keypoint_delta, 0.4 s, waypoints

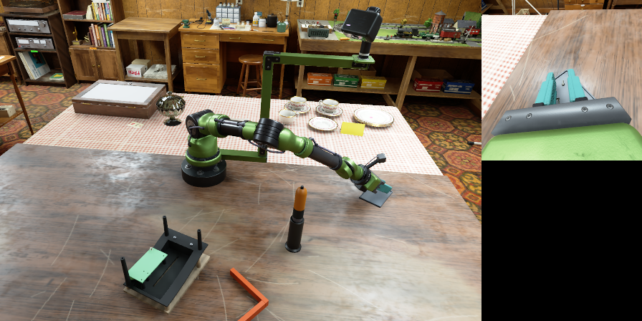R 529 726 959, 81 53 27, 31 0 -95, 26. Camera 1515, 1 55 84, 100 -2 0

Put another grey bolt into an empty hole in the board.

R499508499503499493498499508
